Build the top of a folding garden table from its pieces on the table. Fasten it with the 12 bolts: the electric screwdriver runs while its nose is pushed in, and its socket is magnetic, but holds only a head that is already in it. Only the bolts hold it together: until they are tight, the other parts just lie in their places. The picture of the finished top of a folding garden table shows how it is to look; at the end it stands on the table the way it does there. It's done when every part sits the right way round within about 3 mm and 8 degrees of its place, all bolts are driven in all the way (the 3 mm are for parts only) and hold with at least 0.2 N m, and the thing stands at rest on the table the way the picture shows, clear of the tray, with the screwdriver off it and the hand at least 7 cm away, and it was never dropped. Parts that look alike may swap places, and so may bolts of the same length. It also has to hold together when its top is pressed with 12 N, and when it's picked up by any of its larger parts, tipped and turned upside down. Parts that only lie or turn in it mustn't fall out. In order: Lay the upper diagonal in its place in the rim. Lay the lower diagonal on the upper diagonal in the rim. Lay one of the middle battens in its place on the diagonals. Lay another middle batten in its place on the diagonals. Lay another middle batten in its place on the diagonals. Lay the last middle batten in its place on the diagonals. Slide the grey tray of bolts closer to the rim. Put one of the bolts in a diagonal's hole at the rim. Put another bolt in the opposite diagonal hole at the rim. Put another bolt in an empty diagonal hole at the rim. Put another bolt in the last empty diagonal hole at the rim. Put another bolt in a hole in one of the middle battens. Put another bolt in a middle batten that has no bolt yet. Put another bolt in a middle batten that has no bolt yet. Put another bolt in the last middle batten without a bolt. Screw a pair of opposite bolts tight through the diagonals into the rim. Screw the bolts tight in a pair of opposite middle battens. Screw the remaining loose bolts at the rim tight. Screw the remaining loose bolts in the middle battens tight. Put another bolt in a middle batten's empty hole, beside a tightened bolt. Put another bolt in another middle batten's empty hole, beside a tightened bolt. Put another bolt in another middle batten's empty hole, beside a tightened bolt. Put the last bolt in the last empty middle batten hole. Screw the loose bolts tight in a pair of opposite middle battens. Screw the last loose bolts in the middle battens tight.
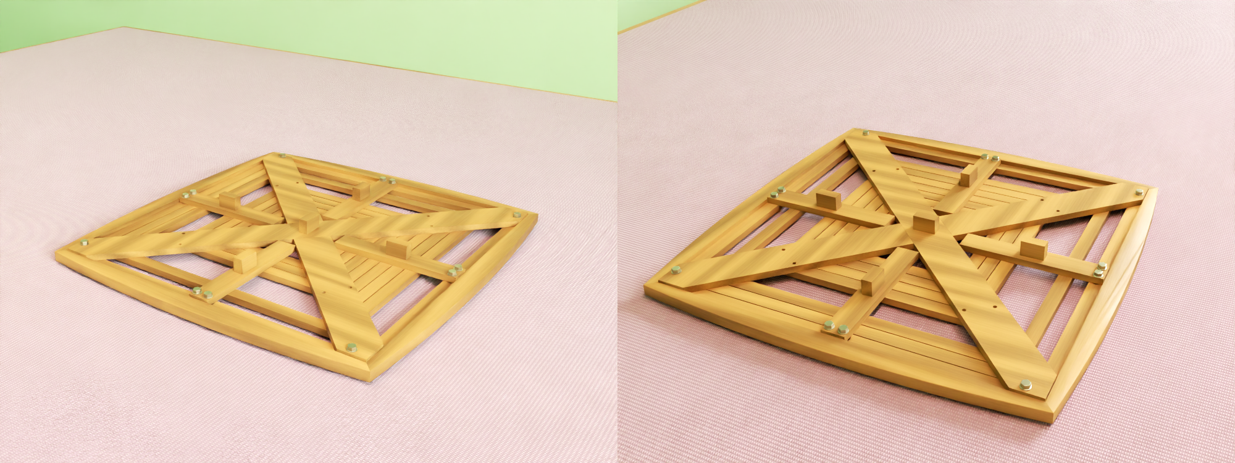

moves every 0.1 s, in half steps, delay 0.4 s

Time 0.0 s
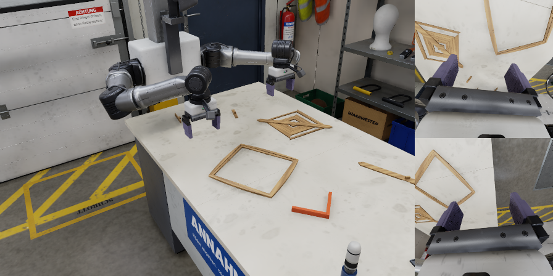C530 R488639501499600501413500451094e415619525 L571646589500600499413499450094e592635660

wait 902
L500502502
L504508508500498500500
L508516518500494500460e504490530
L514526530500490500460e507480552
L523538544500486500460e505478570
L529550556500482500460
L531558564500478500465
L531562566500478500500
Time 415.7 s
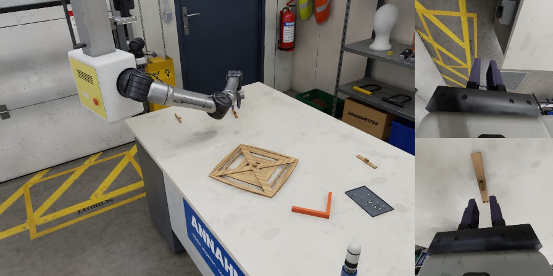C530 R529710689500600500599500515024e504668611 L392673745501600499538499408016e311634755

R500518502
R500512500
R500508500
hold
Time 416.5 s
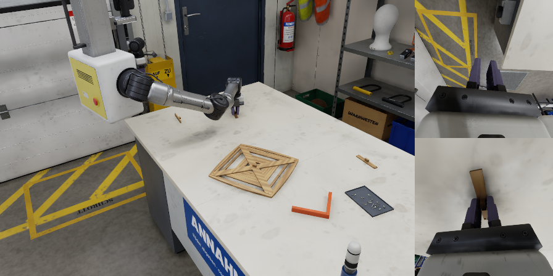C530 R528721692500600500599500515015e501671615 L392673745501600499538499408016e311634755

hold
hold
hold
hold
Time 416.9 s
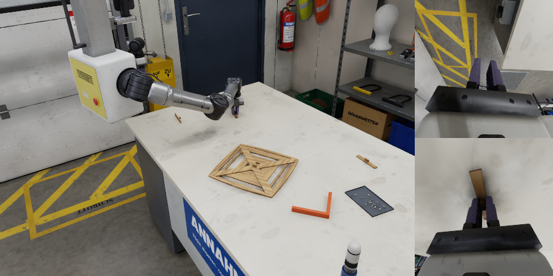C530 R528721692500600500599500514008e501671615 L392673745501600499538499408016e311634755

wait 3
R500498500
R500492500
R502478500
R502464500
R500456500
R500452500
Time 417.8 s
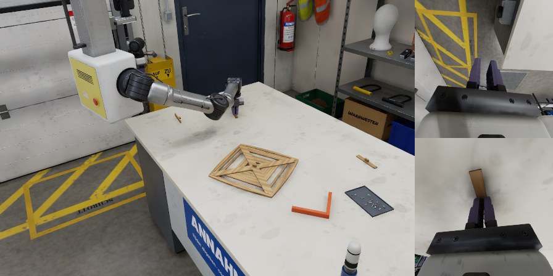C530 R528720692500600500599500514006e501671615 L392673745501600499538499408016e311634755

R500460500
R500472500
R500486500
R500494500
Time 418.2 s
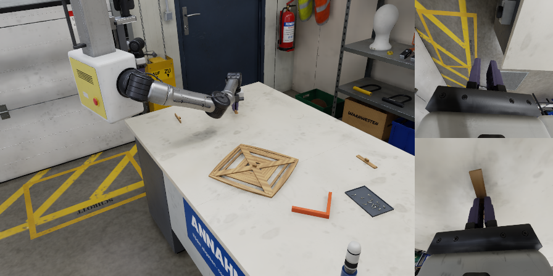C530 R528712692500600500599500514006e502669615 L392673745501600499538499408016e311634755

hold
R500500500
hold
hold
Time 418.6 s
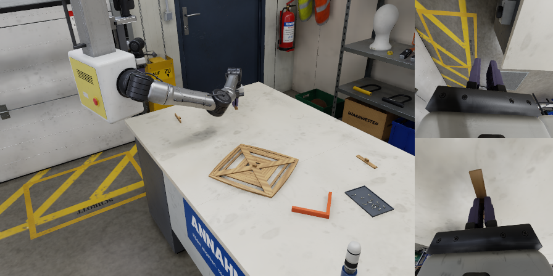C530 R528707692500600500599500514006e504666615 L392673745501600499538499408016e311634755

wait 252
R498498500502496504500
R496496498506492510500
R494492492514488518500
R488488488522482528500
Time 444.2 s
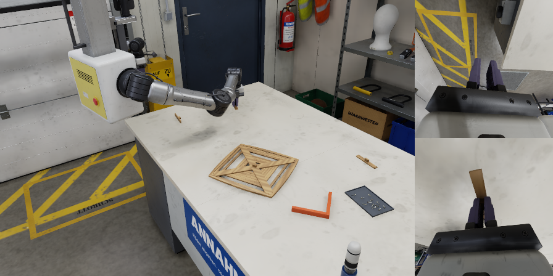C530 R528707692500600500599500514006e504666615 L392673745501600499538499408016e311634755

R484482486531474538500
R480478484539470543500
R480474482545470545500
R480474482547470543500
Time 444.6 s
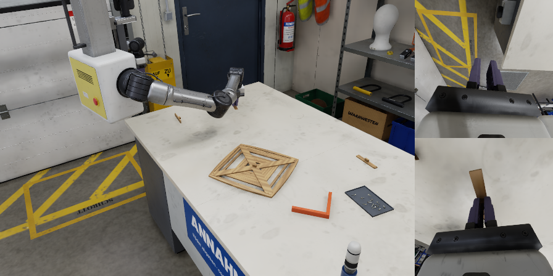C530 R527706691490599507597509521006e504667612 L392673745501600499538499408016e311634755

R482474484547474539500
R484476486543478535500
R488482488532484526500
R492488492522492516500
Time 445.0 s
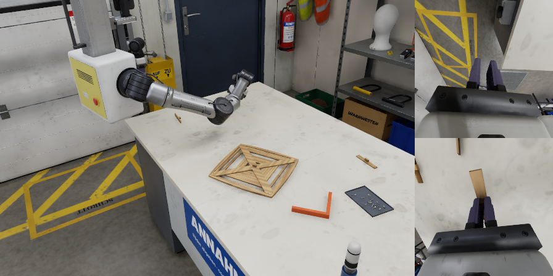C530 R522700687452581532581528552006e505673602 L392673745501600499538499408016e311634755

R496492496512496508500
R498498498504498504500
R500500500
hold
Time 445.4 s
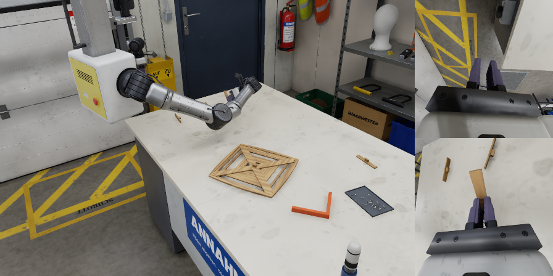C530 R520697685434561543569527567006e503677599 L392673745501600499538499408016e311634755

hold
hold
hold
hold
hold
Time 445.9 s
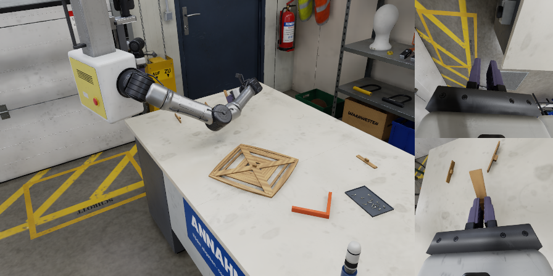C530 R520696685432558544567527569006e503678599 L392673745501600499538499408016e311634755

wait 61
R502500494500500498500
R504502484500498496500
R509504466498498494500
R515504446496498490500
R521506428496498488500e507504440
R525508412496496484500
R527510406494496482500
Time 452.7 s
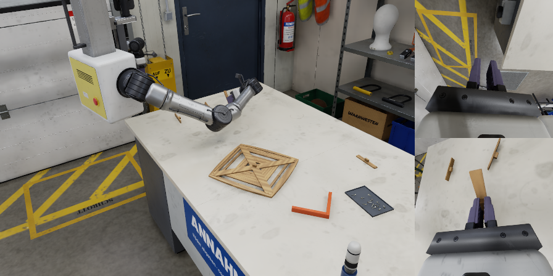C530 R520696682432559544567525570006e503678597 L392673745501600499538499408016e311634755

R529508404492496482500
R529506404494494484500
R529506408494494484500
R529508408494496482500
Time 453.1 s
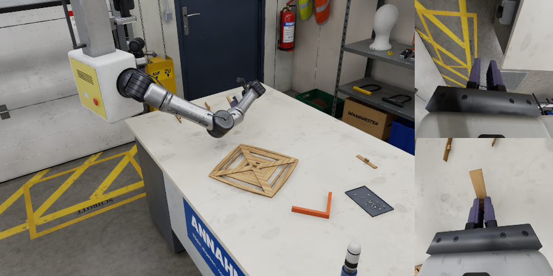C530 R525698665439568540568520570006e504678584 L392673745501600499538499408016e311634755

R529510404494496482500e495482426
R529510402492494484500
R529508404492494484500
R529506404494494482500
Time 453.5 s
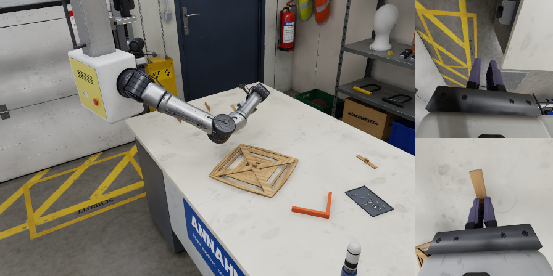C530 R531699644447577534568515571006e505675566 L392673745501600499538499408016e311634755

R529504406494494482500
R529504406492496484500
R531506408492496484500
R531508408492494482500
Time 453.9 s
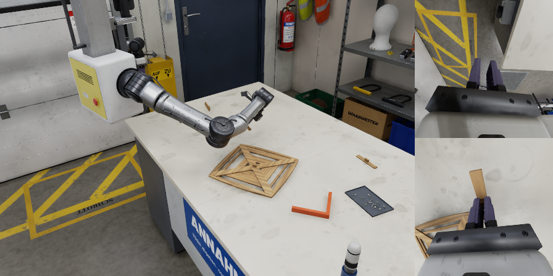C530 R537701623456585528567510573006e504669550 L392673745501600499538499408016e311634755

R529506408492494484500
R529506406492494484500
R529506404492494484500
R529506404492494482500
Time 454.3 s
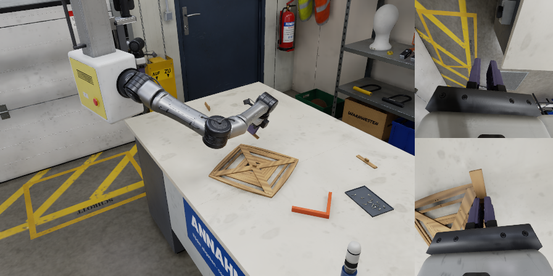C530 R543702602467592522565506576006e501661536 L392673745501600499538499408016e311634755

R529506404492494482500
R529506404490494484500
R529506406490494484500
R529506406492494484500
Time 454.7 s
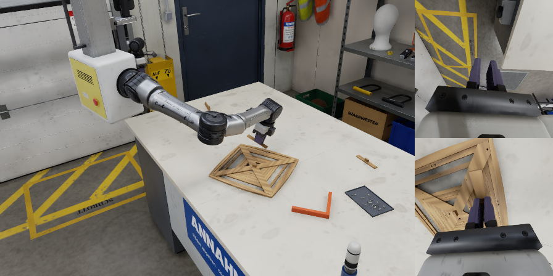C530 R550704578479597514562502579006e496646522 L392673745501600499538499408016e311634755

R529506406492494484500
R527510414492496486500
R523516430492496488500
R515524450494496490500
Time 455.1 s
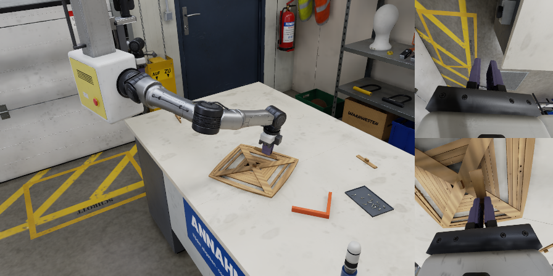C530 R555705560489599507559501581006e493635517 L392673745501600499538499408016e311634755

R508528472
R504526488498500498500
R502520498
R500514500
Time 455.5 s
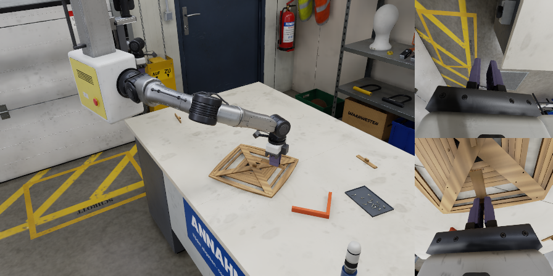C530 R561708542499600501556500583006e492626515 L392673745501600499538499408016e311634755

hold
hold
hold
hold
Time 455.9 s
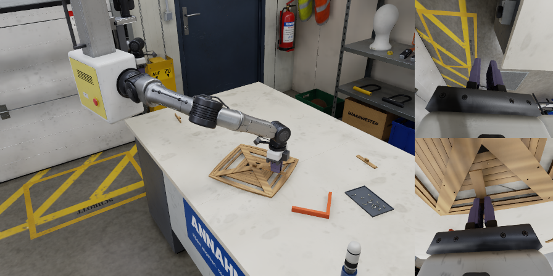C530 R561713540501600500555500583006e492629516 L392673745501600499538499408016e311634755

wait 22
R500502506500500498500
R498506514498500496500
R498510520496500494500
R498514520
R498516514498498496500
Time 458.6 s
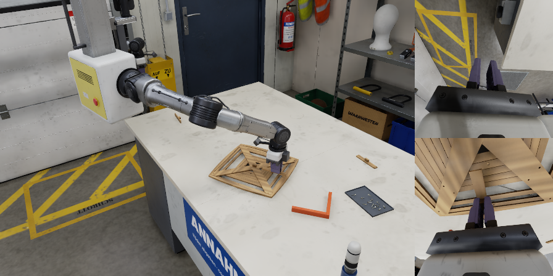C530 R561713540501600500555500583006e492629516 L392673745501600499538499408016e311634755

R498514508
R496510502500500500500
R496504502
R496502502
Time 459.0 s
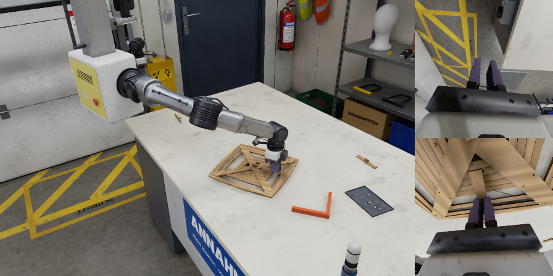C530 R561715543504600498555500583006e492631516 L392673745501600499538499408016e311634755

R496502502
R498502502502500502500
R500504500502500504500
R500504500502500504500
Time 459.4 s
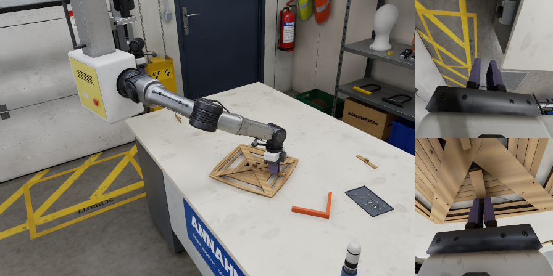C530 R560717544505600497555500584006e492632516 L392673745501600499538499408016e311634755

R500506500
R500506500502500502500
hold
R502504498
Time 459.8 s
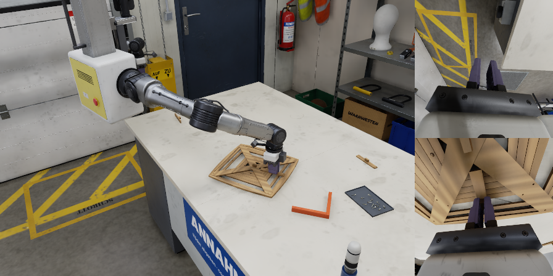C530 R560718545503600498555500584006e492633516 L392673745501600499538499408016e311634755

R502504498500500500500
hold
R500504498
R498504498
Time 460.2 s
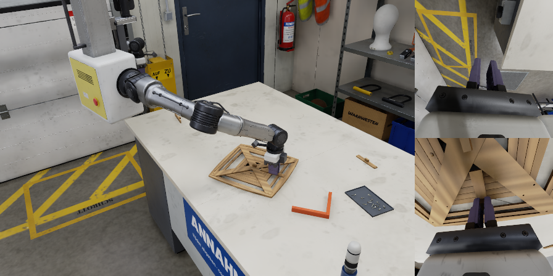C530 R560719545501600500555499584006e492634516 L392673745501600499538499408016e311634755

hold
R496504500
hold
R498502502
R500504502
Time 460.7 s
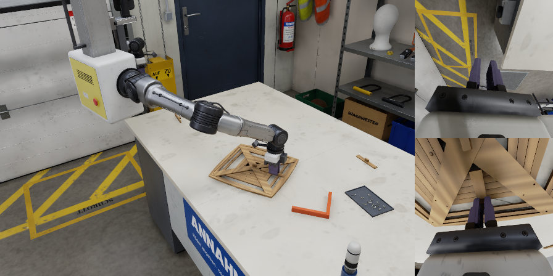C530 R560719545501600500555499584006e492635516 L392673745501600499538499408016e311634755

hold
R502504500
R504504498
hold
R502504498
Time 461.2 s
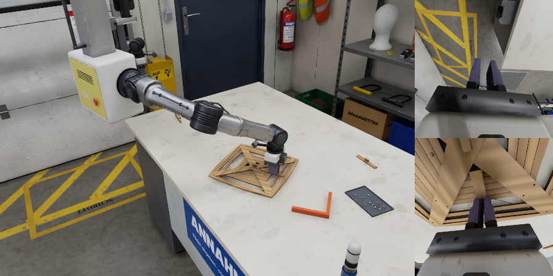C530 R560719545501600500555500584006e492635516 L392673745501600499538499408016e311634755

R500504498
hold
R498502498
hold
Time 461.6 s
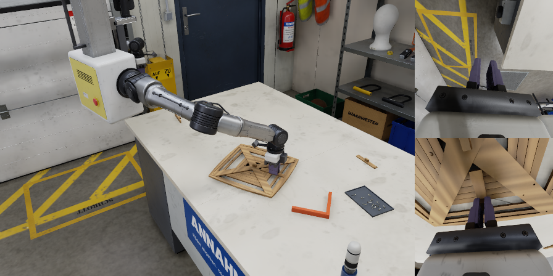C530 R560719545501600500555500584006e492635516 L391673745501600499538499408016e311634755

R500502500
hold
R500502500500500500520
hold
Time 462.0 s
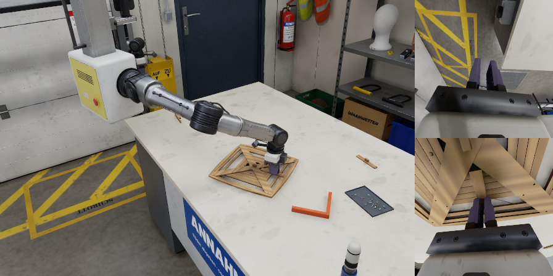C530 R560719545501600500555499584006e492635516 L392673745501600499538499408016e311634755

hold
hold
hold
hold
hold
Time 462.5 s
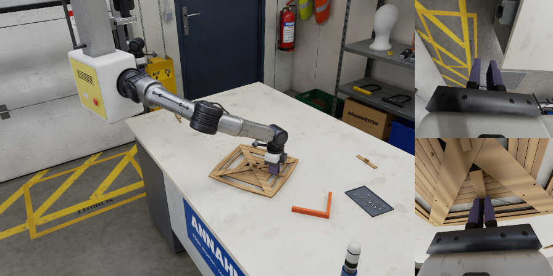C530 R560719545501600500555499584006e492635516 L392673745501600499538499408016e311634755

hold
hold
hold
hold
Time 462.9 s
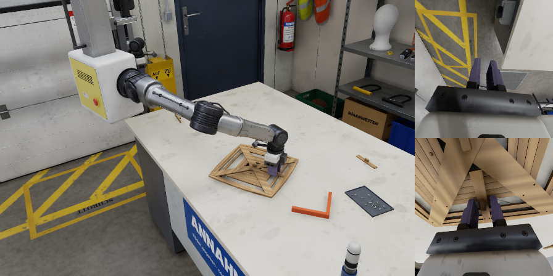C530 R560719545501600500555499584026e492635516 L392673745501600499538499408016e311634755

R500498500
R500496500
R500490500
R502484498
R508472494
R516460490
R522458486
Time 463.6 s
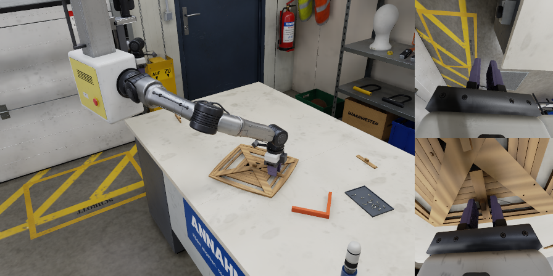C530 R560719545501600500555499584026e492635516 L392673745501600499538499408016e311634755

R522466488
R514480492
hold
hold
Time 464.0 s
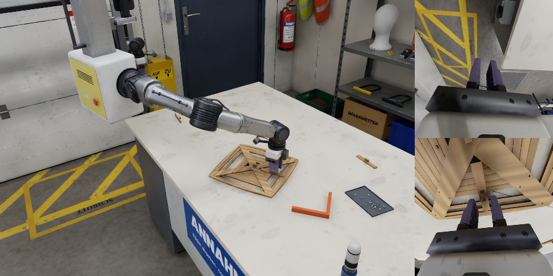C530 R562713543501600500555499584026e492631516 L392673745501600499538499408016e311634755

hold
hold
hold
hold
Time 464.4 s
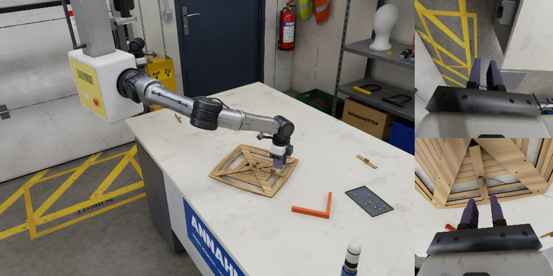C530 R565708541501600500555499584026e493631516 L392673745501600499538499408016e311634755

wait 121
R498500504
R494500512500496500500
R488500528500490500513
R479500550500482500500
R471500568500474500500
R463500583500468500500
R459502589500468500500
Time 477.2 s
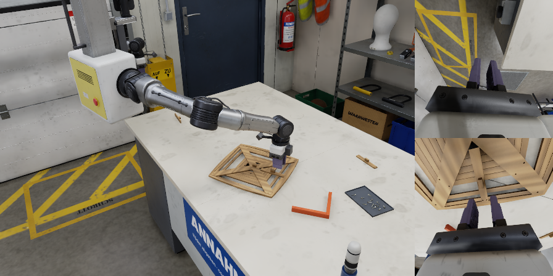C530 R564708543501600500554499584026e492631516 L392673745501600499538499408016e311634755

R459502591500466500500
R461500591500466500500
R461500591500466500500
R461500591500466502500
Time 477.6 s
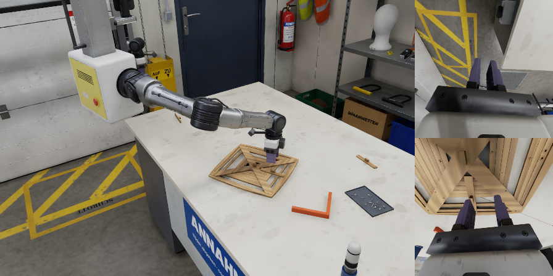C530 R559708557501600500537500593039e493632516 L392673745501600499538499408016e311634755

R461500591500466502500
R461502593500468500500
R461502593500468500500
R459500593500466500500
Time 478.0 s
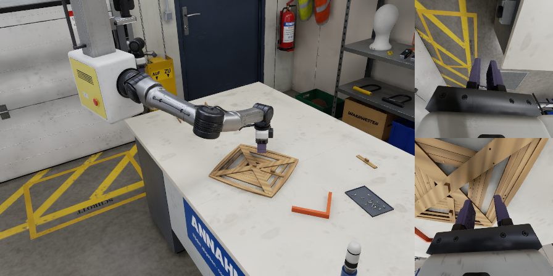C530 R549708580501600500509500600039e495646521 L392673745501600499538499408016e311634755

R457500589502466500500
R457502589500466502500
R459502591500466502500
R459500593500466500500
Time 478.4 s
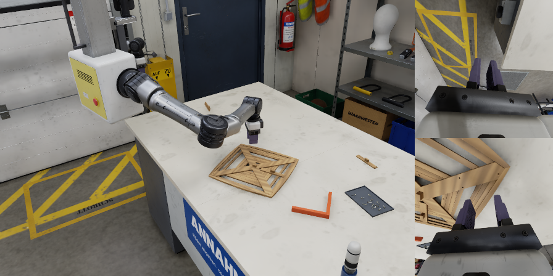C530 R541708598501600500487500599039e497656528 L392673745501600499538499408016e311634755

R459500591500466500500
R459500589500468500500
R459502589500468500500
R459502591502466500500
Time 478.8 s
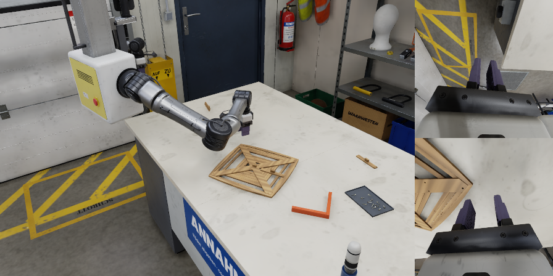C530 R531708620500600500458500591039e502669546 L392673745501600499538499408016e311634755

R461500591502466500500
R459498591500466500500e511498582
R459498591500466500500
R459498591500468500500
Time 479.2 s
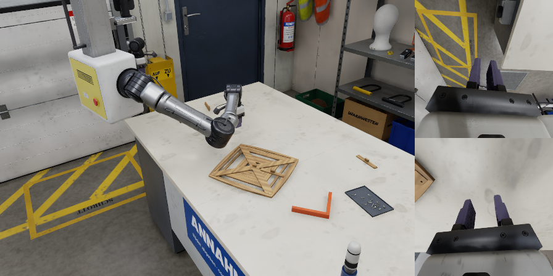C530 R523708638501600500439500579039e504674559 L392673745501600499538499408016e311634755

R457500591500468502500
R457500591500466500500
R461500591500466500500
R461498591502466500500
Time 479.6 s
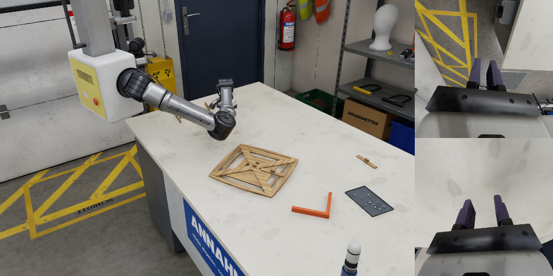C530 R514708659501600501420500561039e506675577 L392673745501600499538499408016e311634755

R461498589502468500500
R461500587500468500500
R459500589500468500500
R459500591502466500500
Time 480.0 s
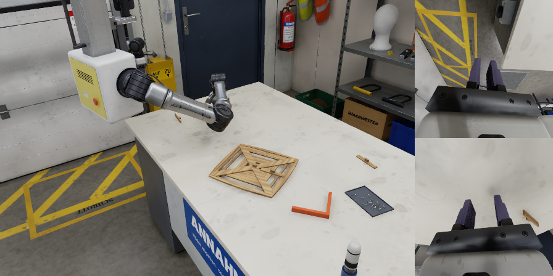C530 R505708679500600500408500538039e504676597 L392673745501600499538499408016e311634755

R459500591502466500500
R459502591500466500500
R461502589500468500500
R465504581502472500500
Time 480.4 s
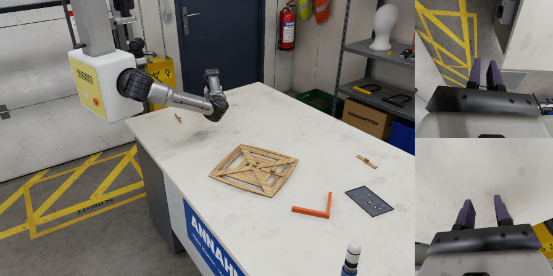C530 R497708699499600500401499514039e499673617 L392673745501600499538499408016e311634755

R473514562502476500500
R481526542502484500500
R490534522502492500500
R496536508
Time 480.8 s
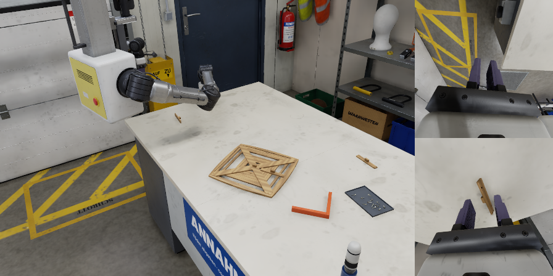C530 R488708719499600500401499488039e490667636 L392673745501600499538499408016e311634755

R500532502
R500524500500500498500
R498516498
R496508498500500500500
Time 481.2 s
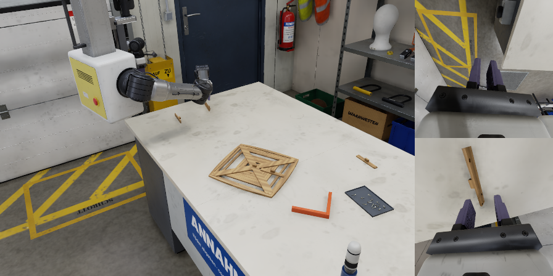C530 R483714729499600501403499475039e481665646 L392673745501600499538499408016e311634755

R494504498e498510498
R492500498
R490500496
R490500496
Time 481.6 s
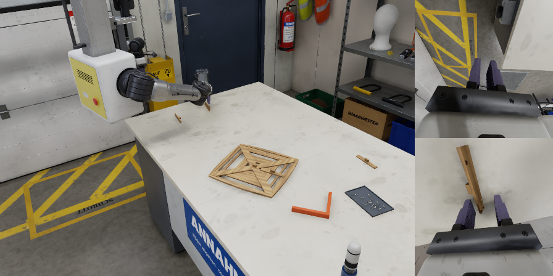C530 R483718729500600501403500475039e480666647 L392673745501600499538499408016e311634755

R488500496
R488498496
R488498496
R490494496
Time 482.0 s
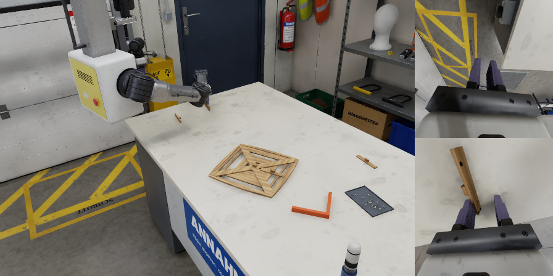C530 R481719729499600501403500475039e480668646 L392673745501600499538499408016e311634755

R496482498
R506470500500500500484
R516460500
R522458500
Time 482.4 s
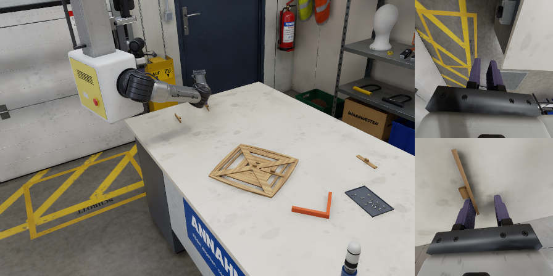C530 R479719728500600501403500475039e480669645 L392673745501600499538499408016e311634755

R520466500
R512480500
R506490500
hold
